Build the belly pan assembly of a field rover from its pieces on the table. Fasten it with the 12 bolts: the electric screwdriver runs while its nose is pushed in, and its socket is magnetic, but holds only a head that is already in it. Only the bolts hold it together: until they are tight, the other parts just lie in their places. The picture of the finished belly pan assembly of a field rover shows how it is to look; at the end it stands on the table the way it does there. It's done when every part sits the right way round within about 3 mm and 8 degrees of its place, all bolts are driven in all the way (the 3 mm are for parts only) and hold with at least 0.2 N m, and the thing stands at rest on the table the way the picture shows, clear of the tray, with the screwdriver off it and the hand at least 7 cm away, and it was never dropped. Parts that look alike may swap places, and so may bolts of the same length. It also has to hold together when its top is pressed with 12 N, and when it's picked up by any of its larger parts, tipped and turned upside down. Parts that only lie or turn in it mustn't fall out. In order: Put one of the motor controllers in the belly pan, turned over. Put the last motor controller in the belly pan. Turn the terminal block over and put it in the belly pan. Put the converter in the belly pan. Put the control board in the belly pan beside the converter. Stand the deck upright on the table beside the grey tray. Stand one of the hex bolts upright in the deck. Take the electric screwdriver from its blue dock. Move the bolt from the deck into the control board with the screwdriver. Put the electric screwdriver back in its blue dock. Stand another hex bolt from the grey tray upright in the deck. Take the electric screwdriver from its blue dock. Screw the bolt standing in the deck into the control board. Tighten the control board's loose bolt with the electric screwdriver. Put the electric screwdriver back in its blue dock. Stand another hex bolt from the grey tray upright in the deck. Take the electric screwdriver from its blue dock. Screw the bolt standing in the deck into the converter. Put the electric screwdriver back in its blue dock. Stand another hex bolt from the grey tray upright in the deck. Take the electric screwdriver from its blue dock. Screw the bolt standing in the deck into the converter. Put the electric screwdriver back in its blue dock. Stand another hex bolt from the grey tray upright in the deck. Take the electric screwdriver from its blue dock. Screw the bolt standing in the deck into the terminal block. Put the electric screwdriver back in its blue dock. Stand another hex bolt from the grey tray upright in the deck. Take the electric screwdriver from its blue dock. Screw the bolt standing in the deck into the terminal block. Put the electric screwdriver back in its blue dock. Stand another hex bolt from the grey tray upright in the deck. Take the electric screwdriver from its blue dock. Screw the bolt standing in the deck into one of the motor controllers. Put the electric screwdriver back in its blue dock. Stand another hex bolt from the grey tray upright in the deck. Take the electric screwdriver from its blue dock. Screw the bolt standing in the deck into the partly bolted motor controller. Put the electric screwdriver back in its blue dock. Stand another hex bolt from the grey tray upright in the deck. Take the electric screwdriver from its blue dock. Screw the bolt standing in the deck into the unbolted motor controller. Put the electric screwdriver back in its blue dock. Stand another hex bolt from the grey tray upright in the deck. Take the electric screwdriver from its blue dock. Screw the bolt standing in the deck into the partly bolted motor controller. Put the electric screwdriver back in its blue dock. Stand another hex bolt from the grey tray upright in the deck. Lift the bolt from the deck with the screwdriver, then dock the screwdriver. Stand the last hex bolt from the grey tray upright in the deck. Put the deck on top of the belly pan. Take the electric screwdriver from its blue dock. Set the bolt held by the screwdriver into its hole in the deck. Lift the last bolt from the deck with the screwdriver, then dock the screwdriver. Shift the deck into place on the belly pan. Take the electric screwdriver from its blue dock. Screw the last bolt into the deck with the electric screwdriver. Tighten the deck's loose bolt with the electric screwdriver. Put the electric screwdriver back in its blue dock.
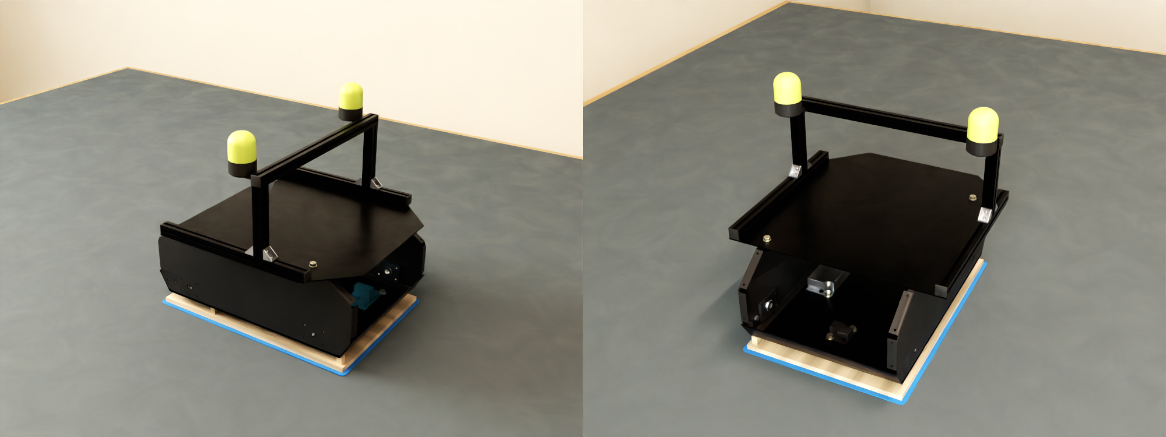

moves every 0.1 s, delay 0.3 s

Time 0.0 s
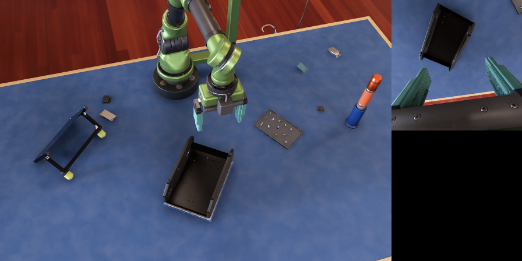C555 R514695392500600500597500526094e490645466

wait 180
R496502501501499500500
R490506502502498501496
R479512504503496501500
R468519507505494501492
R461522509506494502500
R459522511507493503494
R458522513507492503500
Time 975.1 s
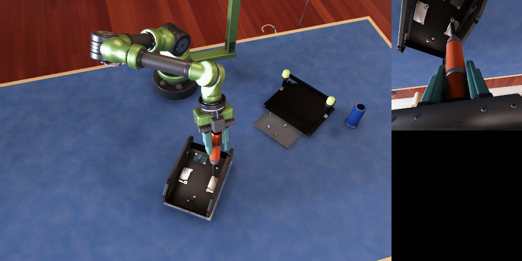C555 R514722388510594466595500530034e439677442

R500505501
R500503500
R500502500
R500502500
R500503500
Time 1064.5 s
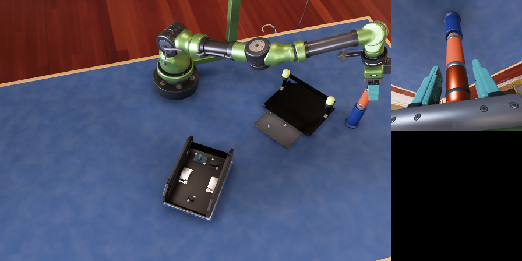C555 R639726446533594491529499596052e546696457

R491483503
R497493501
hold
hold
hold
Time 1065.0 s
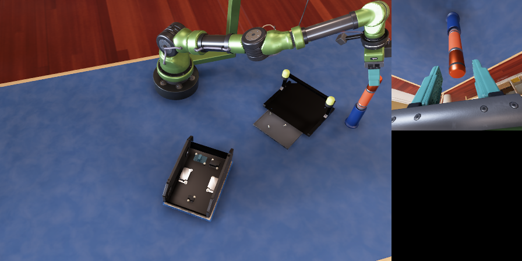C555 R634712447534594490529500596052e543688457

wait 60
R499500500500500500503
R495503500500497500500
R490508500500492501497
R482515499501485503500e485511472
R473521498501478505494
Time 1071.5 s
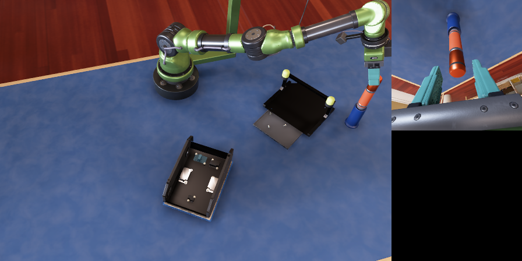C555 R634712447533594490529500596052e543688457

R465524497500474505500
R462526497500471505489
R461528498500470506500e473515471
R461529498499470506500
R462529498498470506500
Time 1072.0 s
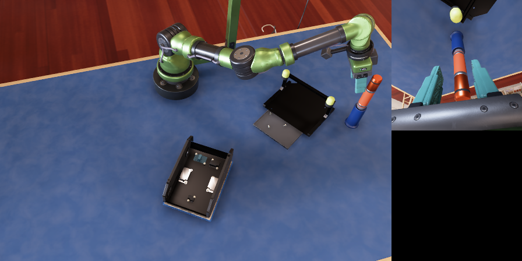C555 R624719447530595499502500600050e532693440

R461529498497470506495e476510483
R461528498497470505500
R461529496496470505500
R461528494496470505500e474506488
R462527494496471504496
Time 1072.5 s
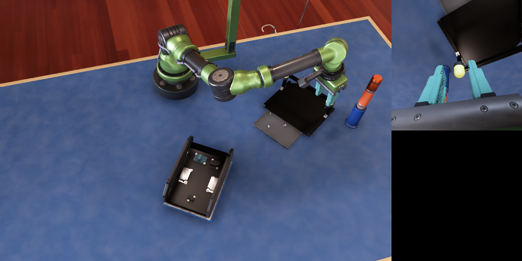C555 R600736445516598510444501583039e517700427

R462528496495471503500
R462528497495470502500e472504491
R464526496495472502500
R468523496495474502497
R476518497496480501500e481502496
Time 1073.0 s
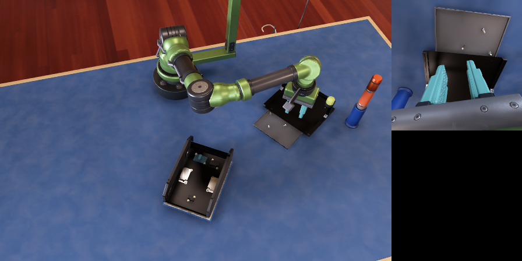C555 R579752443504600507408501539035e502703420

R484512498498487500500
R491506499499493500500
hold
hold
hold
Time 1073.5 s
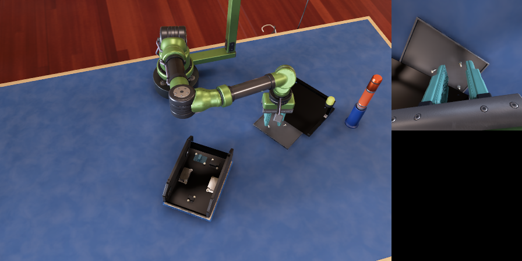C555 R564763441500600500400500497032e490705417

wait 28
R500500499500500500492
hold
R500500500
R500500500500500500492
hold
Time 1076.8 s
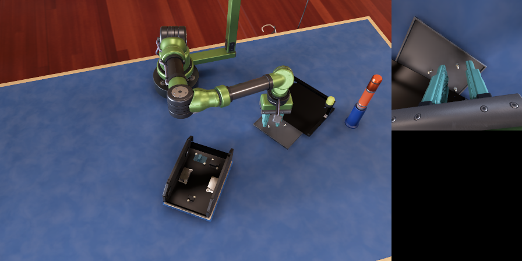C555 R563764441500600500400500495032e489705417

R500500500500500500495
hold
hold
hold
R500502500500499500500
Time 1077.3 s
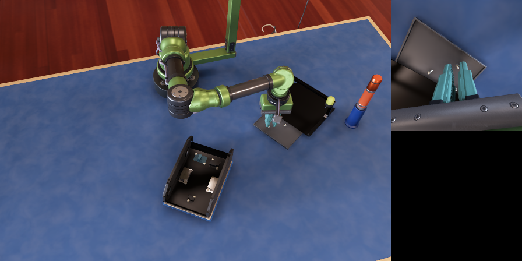C555 R563764441500600500400500495012e489705417

R499505500500498500500
R499509500500497500500
R500510500500497500500
R500509501
R500508501
R500506500e501507499
R500503500
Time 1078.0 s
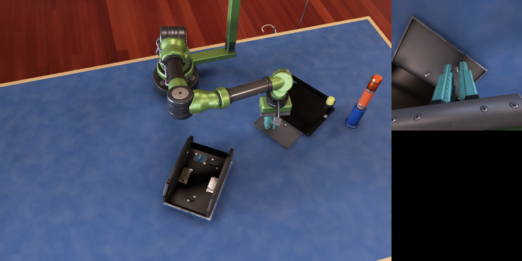C555 R563767441500600500400500492012e489706417

hold
hold
R500500500500500500495
hold
R500500500500500500495
R501500500500500500497
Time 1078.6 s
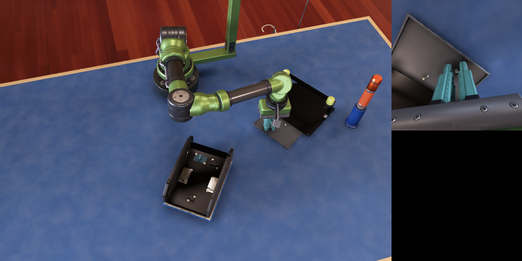C555 R563770441500600500400500491012e489708417

hold
hold
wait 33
R500496500
R500490500
R499478500
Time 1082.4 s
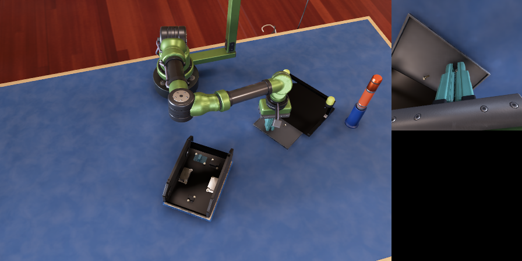C555 R563770441500600500400500491006e489708417

R499467500e498481503
R499458500
R500454499e499473506
R499452500500501500500
R496453503500502500500e497473508
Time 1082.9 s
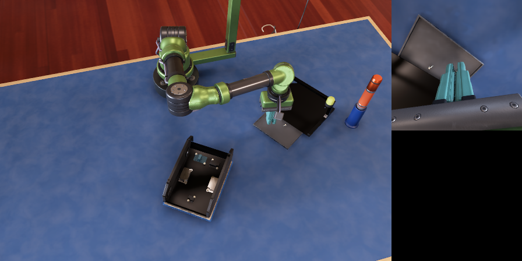C555 R563758441500600500400500491006e489703418

R490455507500505500500
R485459510500508500500e489478508
R478469515500514501500
R471480520500521501500
R469487521500528500500e480500500
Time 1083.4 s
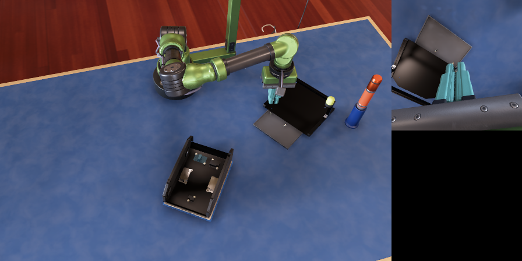C555 R560732443501600500400501497006e486687422

R471491520500533500500
R476490516501538500500e488504499
R482487512501541501500
R489488508501542501500e497500500
R494491506500542500500
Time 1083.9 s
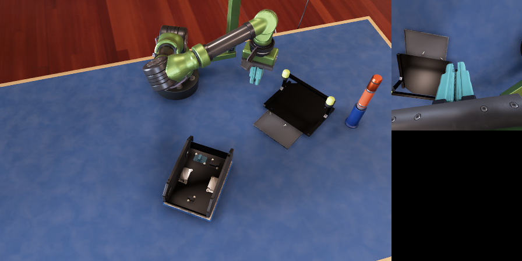C555 R545722454501600499411501545006e476684423

R497495505500542500500e503503498
R499497503500543501500
R500499502500543501500e506505497
R500500502500543500500
R500500502500543500500
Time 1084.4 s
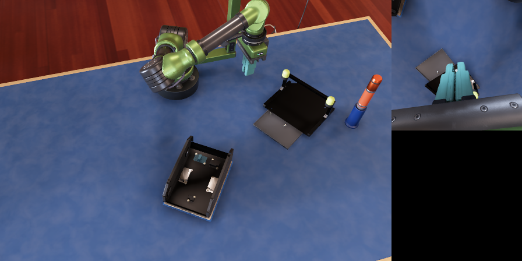C555 R540718457500600499463501593006e474684423

R500500501500543500500
R501500501500542500500
R501501502500542500500
R501503501500543499500
R502505500500543499500e499501500
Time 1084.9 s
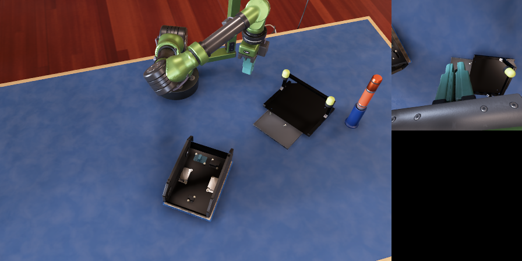C555 R540717458500600499550501587006e477686422

R506509498500543500500
R509513496500543500500
R517513493500541500500e515513495
R525511489500539500500
R530511485500535500500
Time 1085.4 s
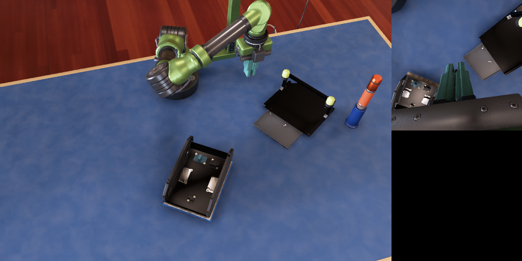C555 R542720458500600499597500523006e478688422

R532512483500530499500e522510498
R529520485500523499500
R524531487500516500500
R518539490500510500500
R512544494500505499500e507533495
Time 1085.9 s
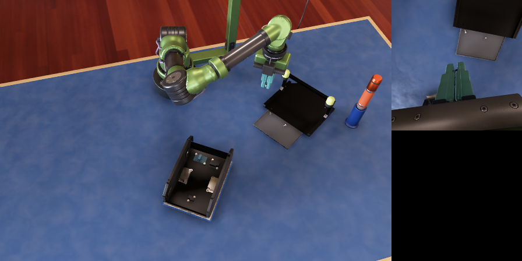C555 R555726452500600500593500463006e489693420

R506547497500502499500
R503547498
R502545499e499530498
R500541500
R499533500
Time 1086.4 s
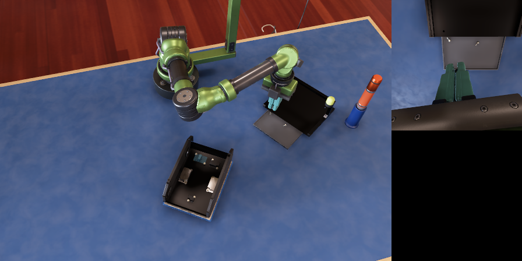C555 R564751447500600500584500446006e494708418

R499523500
R500513500
R500506500
R501502500499501500500
Re501504500
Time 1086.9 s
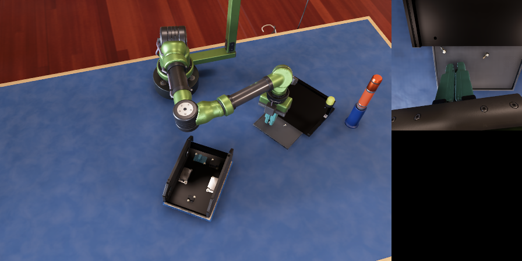C555 R564769447500600500584500446006e493721417

R500501500500500500500
hold
hold
hold
R500501500500500500508
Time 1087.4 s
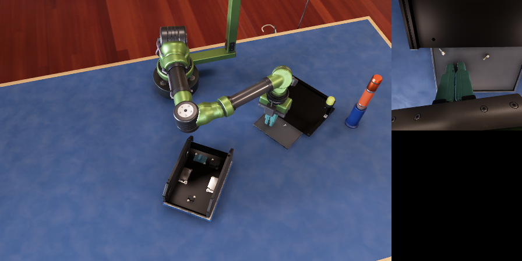C555 R564770447500600500584500446006e493722417

hold
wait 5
R500496500
R500491501500500500518
R502490503
R505493506
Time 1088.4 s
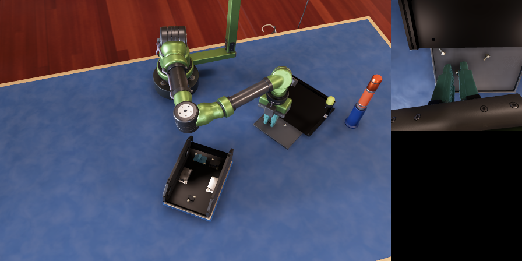C555 R564770447500600500584499446014e493723417

R504497505
R502499503
hold
hold
hold
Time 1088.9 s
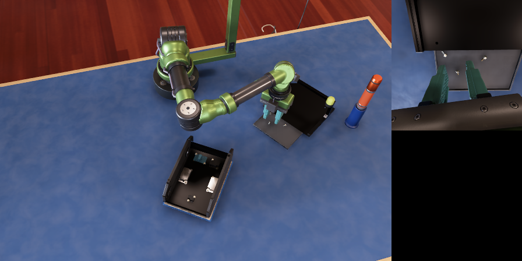C555 R566766448500600500584499446032e495720417

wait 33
R500500500500500500492
R500500500500501500500
R500501500500502500500
R500503499500502500492
R500506499
R500507500500501500497
R500506500
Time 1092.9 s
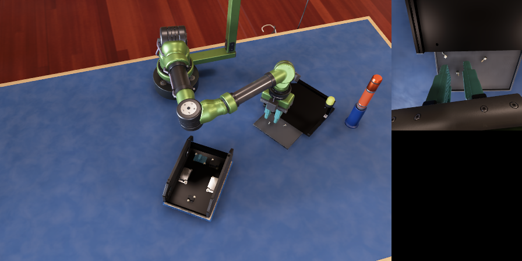C555 R566766449500600500583499444024e496720417

R500505500
hold
hold
R500500501500500500494
hold
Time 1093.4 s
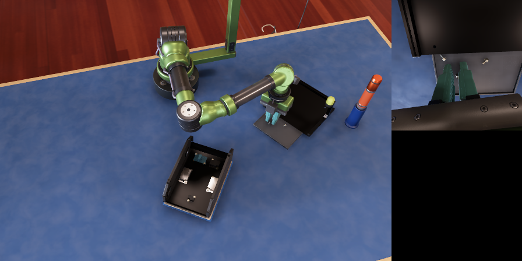C555 R566769449500600500582500443013e495722417

R500500500500500500497
hold
hold
hold
hold
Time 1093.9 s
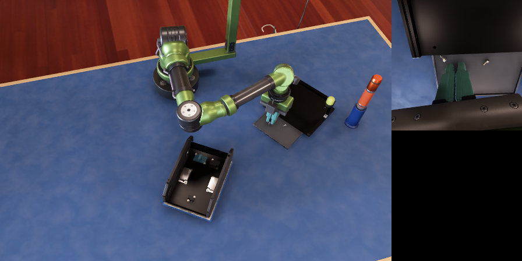C555 R566770449500600500582499443006e495722417

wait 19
R500499500
R500495501501499500500
R501490502502497499500
R503483503505492497500
R504478506510486495500e494502499
R504479509516478493500
R503483512521472493500
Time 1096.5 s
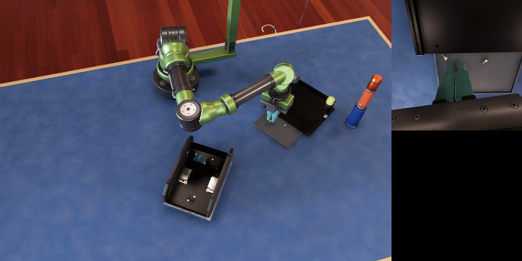C555 R566766449501600502584500446006e495721417

R503487513524469494500e500512501
R502491513525468496500
R500495514525468500500
R498498513525468503500e527495505
R497501511525468506500
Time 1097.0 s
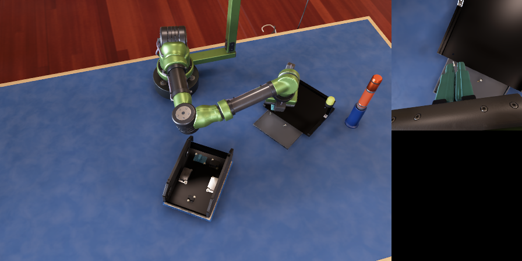C555 R568757455503592539600501492006e493725417

R495505509524468509500
R496508507520470510500e547482518
R497510506517474510500
R498510504513480509500
R499508502509485507500
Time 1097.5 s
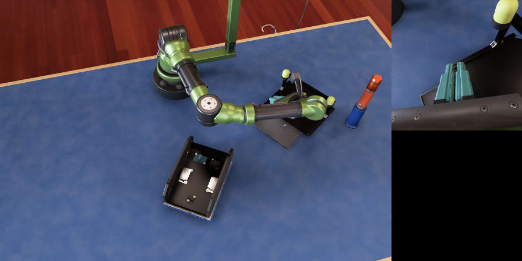C555 R566757461460563567586501551006e509720421

R499505501505491504500e523486518
hold
hold
hold
R500501500
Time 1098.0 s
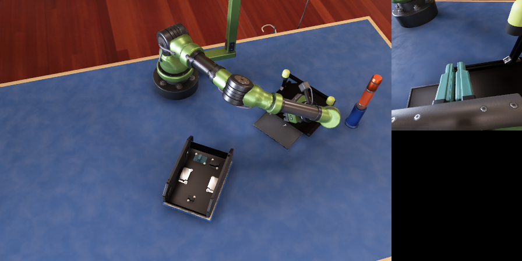C555 R566761463434544561568500573006e530711434

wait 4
R500502500
R499504499
R499505499e503499502
R500505500
R500504500
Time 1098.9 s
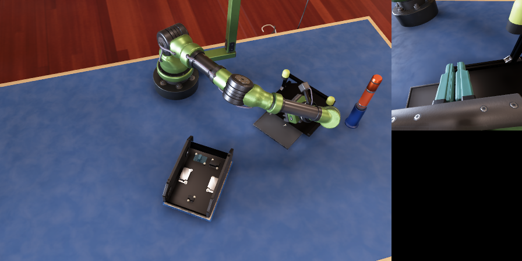C555 R566762463434544561568500573006e530711434

R500503500e503497503
R500502500
R500502500
Re502497503
R499502499
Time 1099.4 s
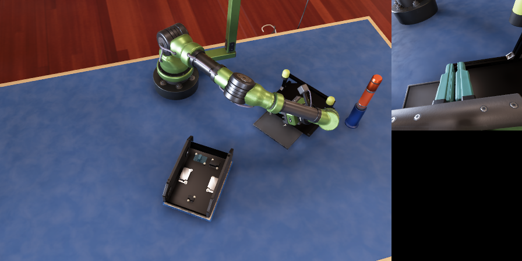C555 R565764463434544561568500573006e531711435

R499503499
R500503500e504497504
hold
hold
hold
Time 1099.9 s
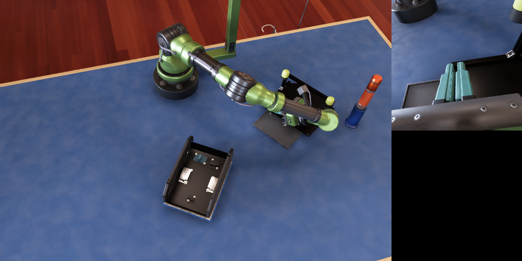C555 R565765463434544561568500573006e532710435

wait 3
R502500501
hold
hold
R500500500500500500505
hold
hold
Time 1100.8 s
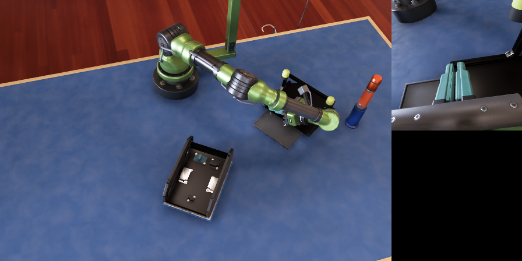C555 R566765463434544561568500573006e533709437

hold
hold
R500497500
R500494500
R500491499
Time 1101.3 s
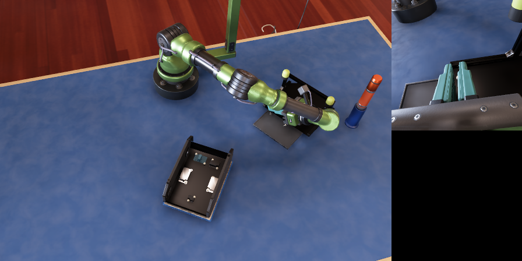C555 R566765463434544561568500573011e533709437

R499489500500500500509
R500489501
R501491501500500500523
R500494501
R500497500
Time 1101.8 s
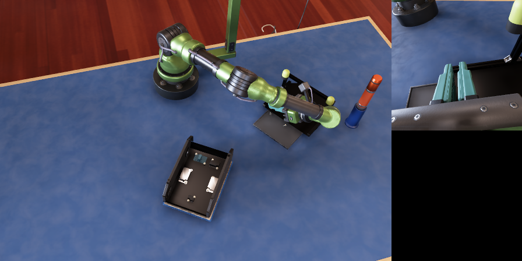C555 R566761463434544561568500573011e533706437

hold
hold
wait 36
R500495500
R500488500499499499504
R500478500497498496500
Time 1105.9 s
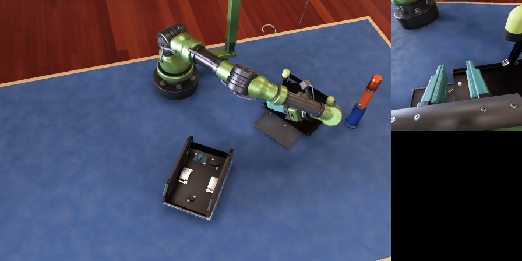C555 R566759463434544561568500573034e533704437

R500468501495498494500e489474499
R502461501493497493500
R504458500492496491500
R506457500491495489500e490465511
R509458499490495488500
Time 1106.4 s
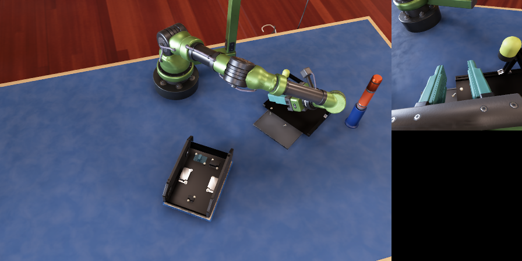C555 R566747463436552557566500575038e530696437

R513460497490495487500
R517461496490494485504
R522463495489493483500
R527466493488493482506
R532469492488493481500
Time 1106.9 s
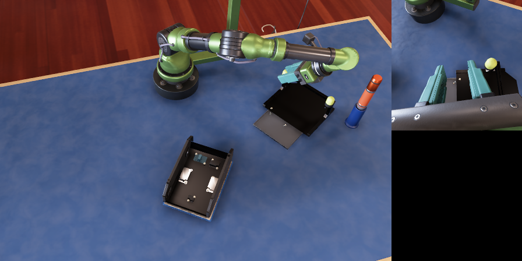C555 R571724462446575539559500581038e525677444

R537472492488493480500e508494516
R542476490488493479500
R545482489489493478504
R547488489490493478500
R550493488491493479500
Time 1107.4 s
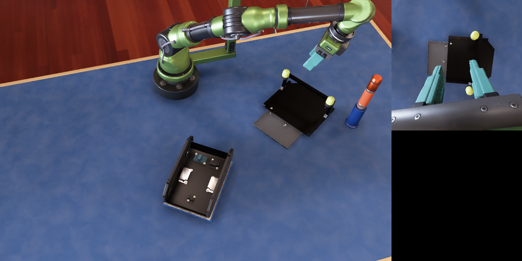C555 R589707458474596514547500588044e527667455

R550500488492494480500
R549507488493494482503
R547511489494495484500
R543513489495496485500
R534512491496497488500
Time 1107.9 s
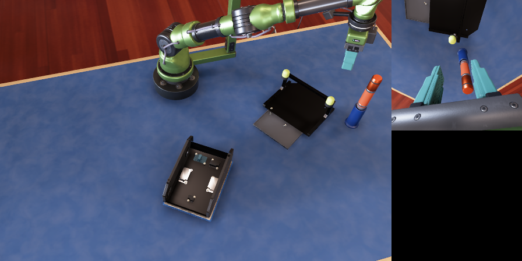C555 R615702452512599496535500594051e534671461

R524508495498498492500
R514505498499499496500
hold
hold
hold
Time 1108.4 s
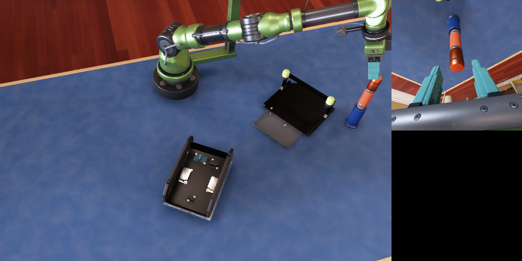C555 R633707448532594490529500596051e541678463

hold
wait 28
R502505499e501505496
R505515498
R508526497501500500500
R511535496
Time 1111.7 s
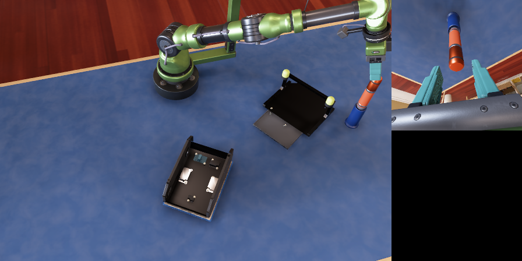C555 R633707448533594490529500596051e542679463

R510537496
R507532497
R505524499
R502516500
R500509499
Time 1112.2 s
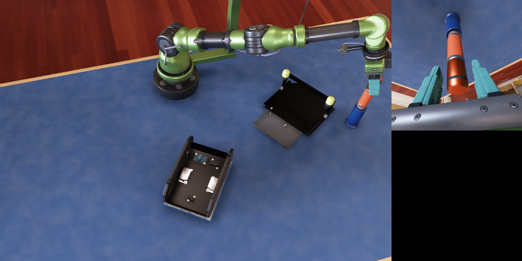C555 R638722446532594491529500596051e544686459

hold
hold
R500500501500500499460
R500500501500500499460
R500500500500500500460
